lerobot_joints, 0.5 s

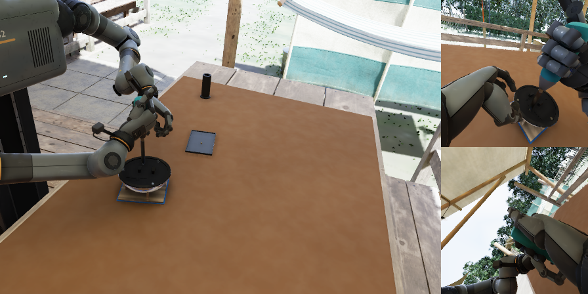R joints 46 41 -75 95 19 50 133, 444 98 1025, -67 66 33, 73 66 18, 0, tips 71 93 79, 24 36 85, 6 26 71, -12 23 63. L joints -6 64 -32 138 10 -37 102, 472 124 886, 19 -70 -69, -97 -24 -2, 12, tips 17 -27 107, 26 -66 109, 6 -44 75, -13 -40 67. Torso joints 609. Base. Camera 1046 -617 1478, -35 76 -55, 87 48 10
{"right_j1.pos": 46.3, "right_j2.pos": 41.0, "right_j3.pos": -75.2, "right_j4.pos": 94.8, "right_j5.pos": 18.7, "right_j6.pos": 49.9, "right_j7.pos": 133.4, "right_grip.pos": 0, "right_thumb_x.pos": 70.8, "right_thumb_y.pos": 93.2, "right_thumb_z.pos": 78.6, "right_index_x.pos": 23.5, "right_index_y.pos": 36.0, "right_index_z.pos": 85.4, "right_middle_x.pos": 5.6, "right_middle_y.pos": 25.9, "right_middle_z.pos": 70.6, "right_ring_x.pos": -11.6, "right_ring_y.pos": 23.3, "right_ring_z.pos": 63.1, "left_j1.pos": -6.3, "left_j2.pos": 63.8, "left_j3.pos": -31.6, "left_j4.pos": 137.6, "left_j5.pos": 10.5, "left_j6.pos": -37.0, "left_j7.pos": 101.6, "left_grip.pos": 12, "left_thumb_x.pos": 17.0, "left_thumb_y.pos": -26.5, "left_thumb_z.pos": 107.4, "left_index_x.pos": 25.7, "left_index_y.pos": -66.2, "left_index_z.pos": 109.2, "left_middle_x.pos": 5.6, "left_middle_y.pos": -43.8, "left_middle_z.pos": 74.8, "left_ring_x.pos": -13.1, "left_ring_y.pos": -40.2, "left_ring_z.pos": 66.9, "t1.pos": 609.3, "forward.pos": 0.0, "left.pos": 0.0, "turn_left.pos": 0.0}

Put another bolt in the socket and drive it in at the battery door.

{"right_j1.pos": 46.3, "right_j2.pos": 41.0, "right_j3.pos": -75.2, "right_j4.pos": 94.7, "right_j5.pos": 18.8, "right_j6.pos": 50.0, "right_j7.pos": 133.4, "right_grip.pos": 0, "right_thumb_x.pos": 66.1, "right_thumb_y.pos": 95.3, "right_thumb_z.pos": 78.8, "right_index_x.pos": 23.6, "right_index_y.pos": 34.4, "right_index_z.pos": 78.8, "right_middle_x.pos": 5.6, "right_middle_y.pos": 26.4, "right_middle_z.pos": 65.0, "right_ring_x.pos": -11.7, "right_ring_y.pos": 25.2, "right_ring_z.pos": 57.7, "left_j1.pos": -5.3, "left_j2.pos": 66.0, "left_j3.pos": -31.8, "left_j4.pos": 136.4, "left_j5.pos": 15.0, "left_j6.pos": -32.9, "left_j7.pos": 100.1, "left_grip.pos": 13, "left_thumb_x.pos": 17.1, "left_thumb_y.pos": -26.3, "left_thumb_z.pos": 107.4, "left_index_x.pos": 25.3, "left_index_y.pos": -66.3, "left_index_z.pos": 109.1, "left_middle_x.pos": 5.6, "left_middle_y.pos": -43.8, "left_middle_z.pos": 74.9, "left_ring_x.pos": -13.2, "left_ring_y.pos": -40.2, "left_ring_z.pos": 67.0, "t1.pos": 609.2, "forward.pos": 0.0, "left.pos": 0.0, "turn_left.pos": 0.0}
